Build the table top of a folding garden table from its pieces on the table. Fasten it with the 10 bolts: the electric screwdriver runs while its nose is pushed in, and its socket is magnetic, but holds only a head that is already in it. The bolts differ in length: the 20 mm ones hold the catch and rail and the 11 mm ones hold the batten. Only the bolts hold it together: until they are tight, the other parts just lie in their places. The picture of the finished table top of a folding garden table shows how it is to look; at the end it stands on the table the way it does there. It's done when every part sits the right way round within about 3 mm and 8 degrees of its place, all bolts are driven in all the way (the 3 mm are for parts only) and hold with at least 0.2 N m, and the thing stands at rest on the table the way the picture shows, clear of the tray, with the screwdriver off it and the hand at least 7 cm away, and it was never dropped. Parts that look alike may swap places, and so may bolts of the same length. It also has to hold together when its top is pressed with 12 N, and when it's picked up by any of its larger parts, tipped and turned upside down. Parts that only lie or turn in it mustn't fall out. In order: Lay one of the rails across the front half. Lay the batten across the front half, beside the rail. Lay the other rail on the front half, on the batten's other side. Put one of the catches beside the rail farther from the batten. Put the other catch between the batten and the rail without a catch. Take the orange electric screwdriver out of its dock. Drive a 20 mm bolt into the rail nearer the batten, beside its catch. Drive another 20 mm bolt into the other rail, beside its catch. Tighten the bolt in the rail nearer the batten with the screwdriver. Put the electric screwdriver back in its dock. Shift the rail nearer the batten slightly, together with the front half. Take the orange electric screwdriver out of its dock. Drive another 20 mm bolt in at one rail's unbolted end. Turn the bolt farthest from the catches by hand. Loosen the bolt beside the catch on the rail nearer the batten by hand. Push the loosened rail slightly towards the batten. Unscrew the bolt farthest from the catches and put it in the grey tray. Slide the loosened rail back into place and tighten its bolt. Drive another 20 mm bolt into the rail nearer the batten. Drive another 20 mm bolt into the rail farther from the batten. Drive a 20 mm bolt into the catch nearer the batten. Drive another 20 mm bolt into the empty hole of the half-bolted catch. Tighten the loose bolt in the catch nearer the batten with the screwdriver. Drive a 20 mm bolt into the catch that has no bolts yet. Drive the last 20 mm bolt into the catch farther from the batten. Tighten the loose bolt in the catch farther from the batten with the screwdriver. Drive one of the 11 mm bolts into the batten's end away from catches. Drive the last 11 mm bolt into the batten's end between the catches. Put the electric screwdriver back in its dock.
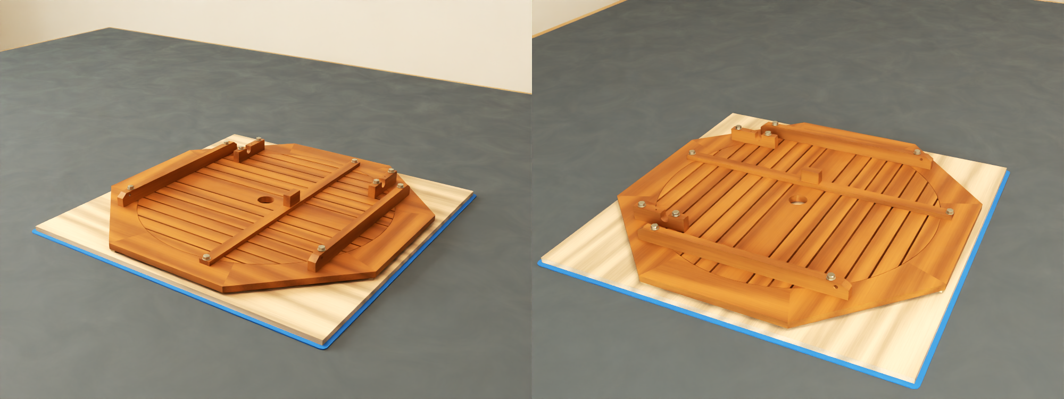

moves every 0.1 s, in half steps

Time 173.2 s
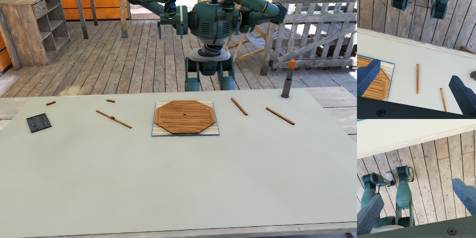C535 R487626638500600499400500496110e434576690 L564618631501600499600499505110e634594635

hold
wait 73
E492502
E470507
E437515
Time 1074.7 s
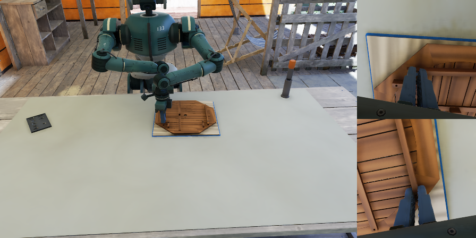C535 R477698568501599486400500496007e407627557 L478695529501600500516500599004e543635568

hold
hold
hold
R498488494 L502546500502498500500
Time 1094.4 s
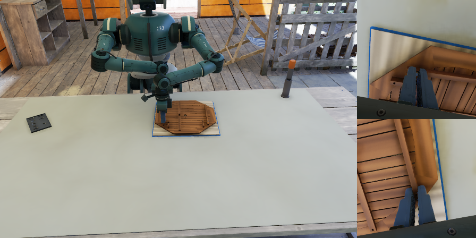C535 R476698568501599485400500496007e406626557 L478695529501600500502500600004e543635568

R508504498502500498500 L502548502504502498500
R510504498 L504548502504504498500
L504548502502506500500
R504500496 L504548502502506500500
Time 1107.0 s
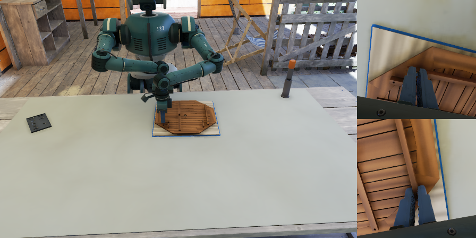C535 R477698568501599486400500497007e407626557 L478695529501600500497500600004e543635568

hold
R500492498502500500500 L506546502502498500500
R494492498 L506546502502496500500
R488492497500500502500 L506546502502492500500
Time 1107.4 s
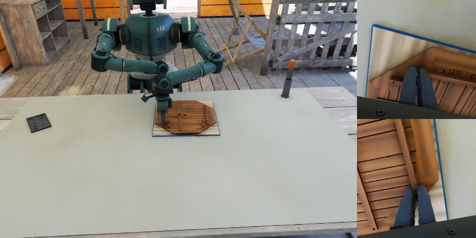C535 R476698568501599486400500496007e406626557 L478695529500600500495500600004e544635568

R488492495 L506546502504492498500
L506546502504492498500
R492494496 L506546502502492498500
R498500496
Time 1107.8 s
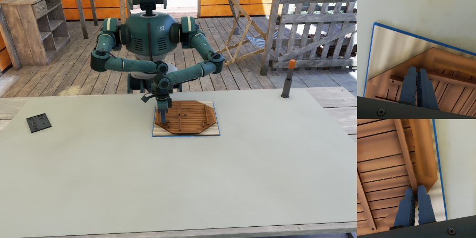C535 R476698568501599486400500496007e406626557 L478695529500600500492500600004e543635568

R502506496500502500500
R502506496
R502506496
R506506496 L504546502504500498500
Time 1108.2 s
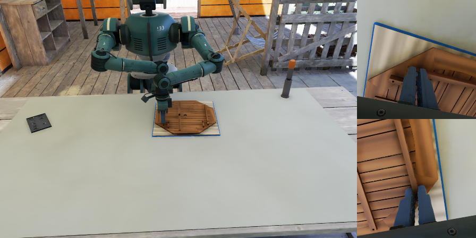C535 R477698568501599485400500496007e406626557 L478695529500600500492500600004e544635568

R510506496502500498500 L504546502504504498500
L504546502502506498500
R506504496 L506546502502506498500
R504496496
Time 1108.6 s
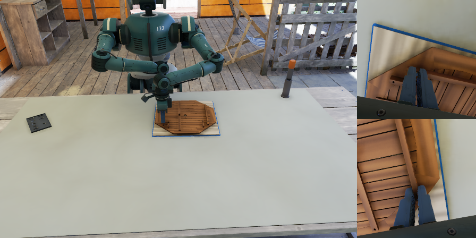C535 R477698568501599486400500497007e407626557 L478695529501600500495500600004e544635568

R504490496
R502490496
R502490496500500500500
R498490496 L506546502502498498500
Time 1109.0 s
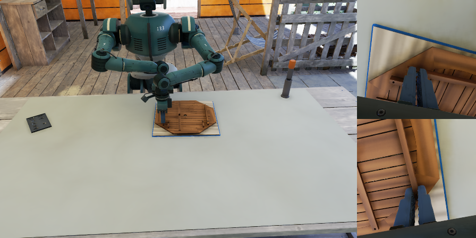C535 R477698568501599486400500496007e407626557 L478695529500600500495500600004e544635568

R492492496500500502500 L506546504502496498500
R488492495 L506546504502492498500
R486492495 L506546504504492498500
R488492495 L506546504504492500500
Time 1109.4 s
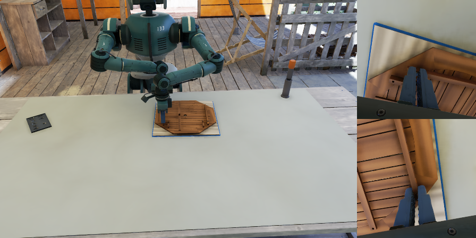C535 R476698568502599486400501495007e405626557 L478695529501600500492500600004e543635568

R490494496 L506546504504492498500
R496500496 L506546504502494498500
R500506496500502502500
R502506496
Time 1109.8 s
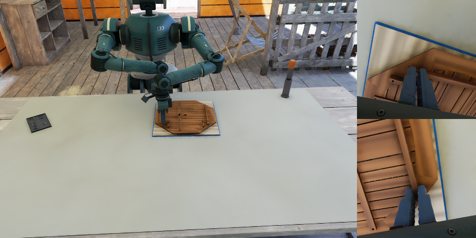C535 R476698568501599486400501496007e406626557 L478695529500600499490501599004e544635568

R502506496 L504546504504498498500
R506506498 L504546504504500498500
R510506498502500498500 L504546504504504498500
L504546504504506498500
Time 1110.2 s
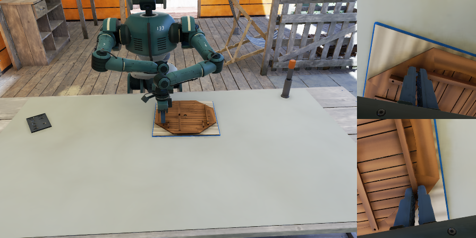C535 R477698568501599486400500497007e407626557 L478695529500600500491500600004e544635568

R506504498 L504546504504506498500
R504496498
R502490498
R502490498500500500500
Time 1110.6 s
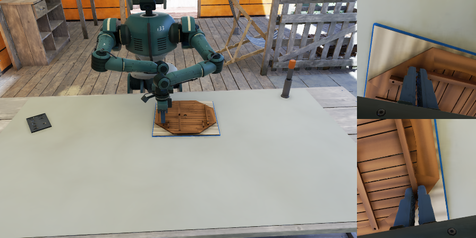C535 R477698568501599486400501496007e406626557 L478695529500600500493500600004e544635568

R502490498
R498490498 L506546502502498498500
R494490498 L506546502502496498500
R488490497500500502500 L506546504502494498500
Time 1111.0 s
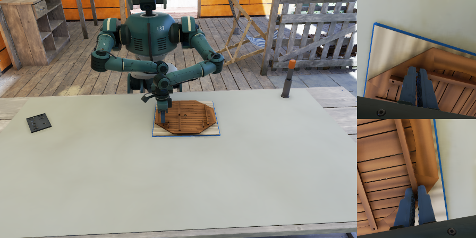C535 R477698568501599486400501496007e406626557 L478695529501600500492500600004e543635568

R488492497 L506546504502492498500
R490492498 L506546504504492498500
L506546504504492498500
hold
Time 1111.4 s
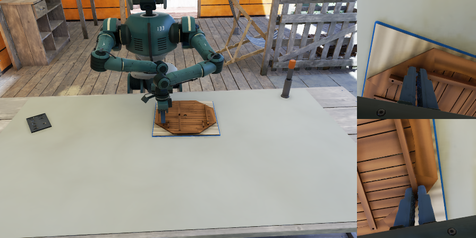C535 R476698568501599486400501496007e406626557 L478695529500600500488500599004e543635568

hold
hold
hold
hold
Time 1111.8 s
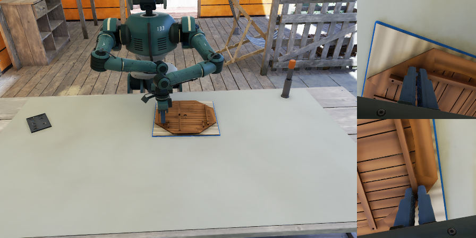C535 R476698568501599486400501496007e405626557 L478695529500600500488500599004e543635568

hold
hold
hold
hold
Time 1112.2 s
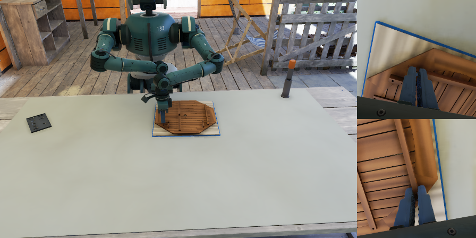C535 R476698568501599486400501496007e405626557 L478695529500600500488500599004e543635568

hold
hold
hold
hold
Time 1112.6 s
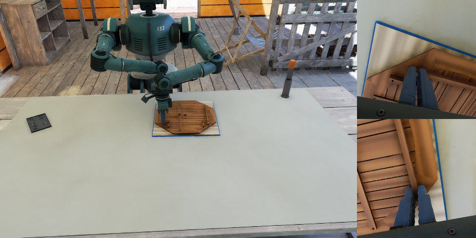C535 R476698568502599486400501496007e405626557 L478695529500600500488500599004e543635568

R494496498
R498502498500502502500
R500506498
R500504498
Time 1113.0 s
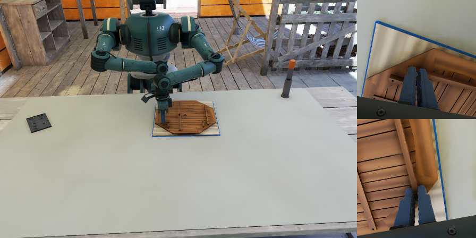C535 R476698568501599485400500496007e406626557 L478695529500600500488500599004e543635568

hold
hold
R500504498502500500500
hold
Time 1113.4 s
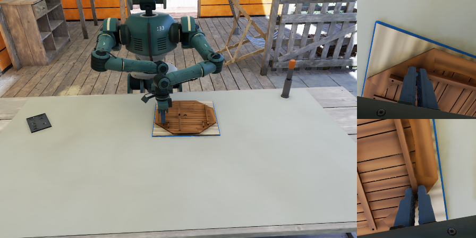C535 R476698568501599485400500496007e406626557 L478695529500600500488500599004e543636568

hold
hold
hold
hold
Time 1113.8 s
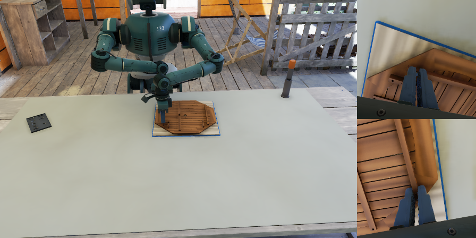C535 R476698568501599485400500496007e406626557 L478695529500600500488500599004e543636568

hold
hold
hold
hold
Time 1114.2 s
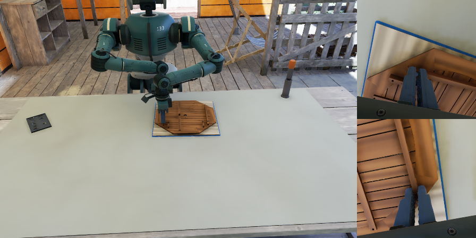C535 R476698568501599486400500496007e406626557 L478695529500600500488500599004e543636568

hold
hold
hold
hold
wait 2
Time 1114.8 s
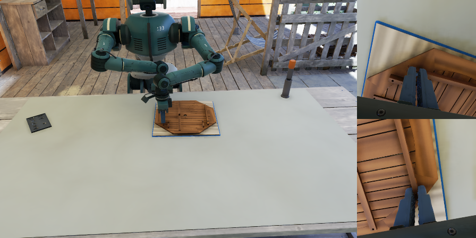C535 R476698568501599486400500496007e406626557 L478695529500600500488500599004e543636568

hold
hold
hold
hold
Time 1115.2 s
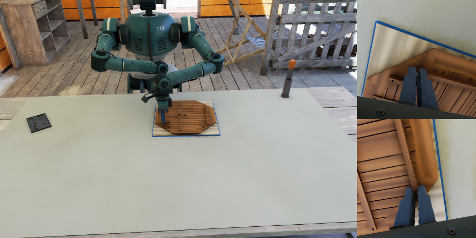C535 R476698568501599486400500496007e406626557 L478695529500600500488500599004e543636568

hold
hold
hold
hold
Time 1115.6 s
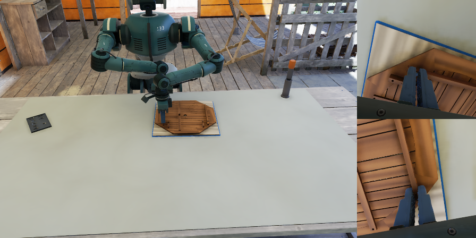C535 R476698568501599486400500496007e406626557 L478695529500600500488500599004e543636568

hold
hold
hold
hold
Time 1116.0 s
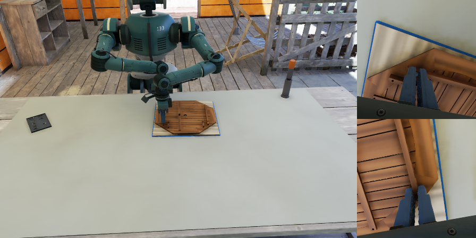C535 R476698568501599486400500496007e406626557 L478695529500600500488500599004e543636568

hold
hold
hold
hold
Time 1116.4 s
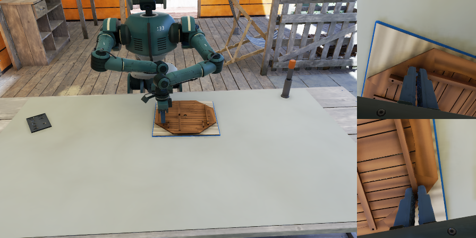C535 R476698568501599486400500496007e406626557 L478695529500600500488500599004e543636568

hold
hold
hold
hold
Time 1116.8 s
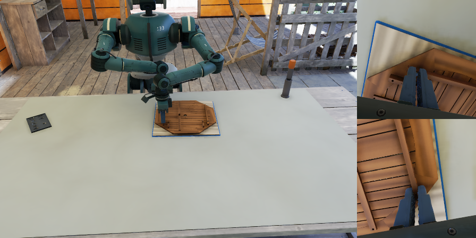C535 R476698568501599486400500496007e406626557 L478695529500600500488500599004e543636568

hold
hold
hold
hold
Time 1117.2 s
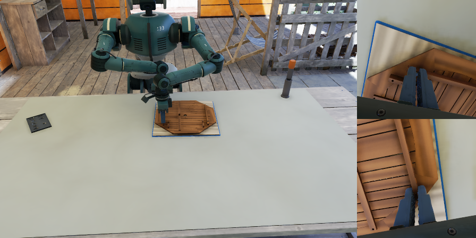C535 R476698568501599486400500496007e406626557 L478695529500600500488500599004e543636568

hold
hold
hold
hold
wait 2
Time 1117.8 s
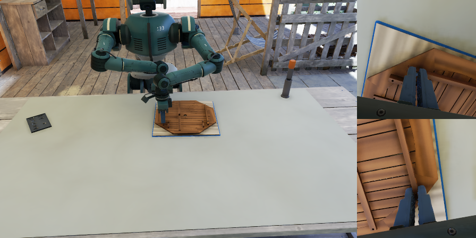C535 R476698568501599486400500496007e406626557 L478695529500600500488500599004e543636568

hold
R500502498
hold
hold
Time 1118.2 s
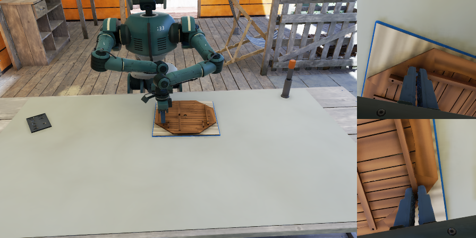C535 R476698568501599486400500496007e406626557 L478695529500600500488500599004e543636568

hold
R504502498 L506546504504500498500
R508502498 L506546504504504498500
R508502498502500498500 L506546504502506498500
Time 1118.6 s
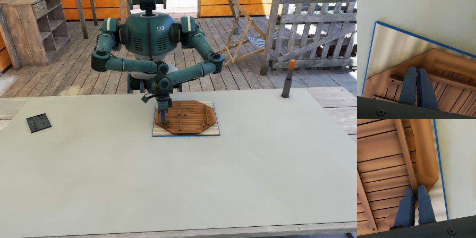C535 R477698568501599486400500496007e407626557 L478695529500600500489500599004e544636568

R506500498 L506548504502506498500
R504494498
R502486498502500500500 L506548504504502498500
R502484498 L506548504504502498500
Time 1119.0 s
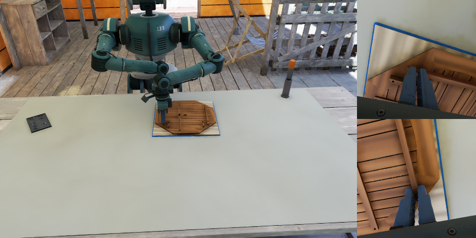C535 R477698568501599486400500496007e407626557 L478695529500600500491500600004e544635568

hold
R498486496500500500500 L506548504504498498500
R494486496 L506548504504496498500
R490486498500500502500 L506548502502494498500
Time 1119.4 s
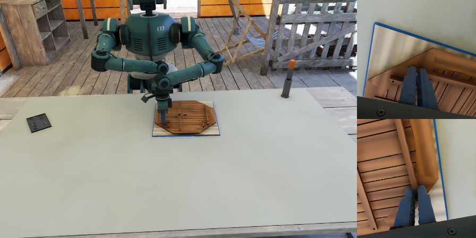C535 R477698568501599486400500496007e406626557 L478695529500600500490500600004e543635568

R488486497 L506548502502494498500
L506548502502492498500
R490488498 L506548502502490498500
R496494498
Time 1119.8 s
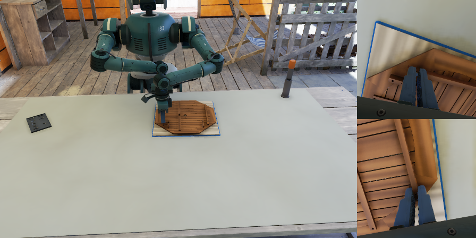C535 R476698568501599486400501495007e405626557 L478695529501600500487500599004e543635568

R500500498500502502500
R502502496
hold
R506502498502502498500 L506548502504500500500
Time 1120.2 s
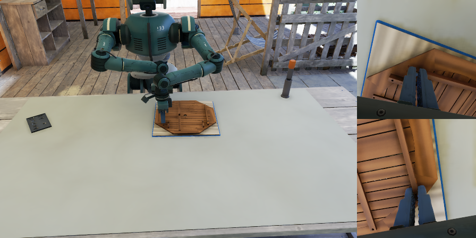C535 R476698568501599486400500496007e406626557 L478695529501600500486500599004e543636568

R510502498 L504548502504502498500
R510502498 L504546502502506498500
R506500498 L504546502502506498500
R504494498
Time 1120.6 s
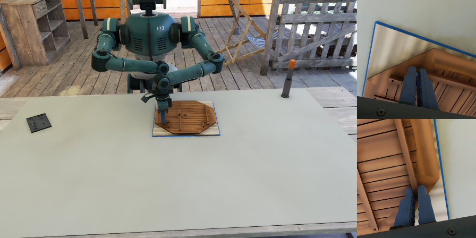C535 R477698568501599486400500497007e407626557 L478695529501600500489500599004e543635568

R502486498
R502484498500498500500
R502486498
R498486498
